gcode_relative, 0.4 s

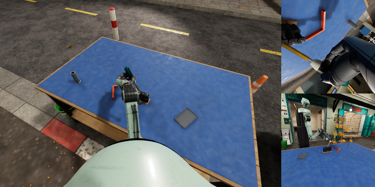R 690 6 217, 88 -43 -18, 31 83 -46, 24, tips 18 31 149, 28 73 150, 4 74 150, -17 73 146. Base. Camera 104 -7 799, 61 -6 -79, -10 -100 0

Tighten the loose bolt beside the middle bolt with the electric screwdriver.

G91 G1 X-0.8 Y-1.7 Z21.1 A0.9 B-0.5 C0.3 S8.5
M100 (thumb) 0.0 -0.3 0.9
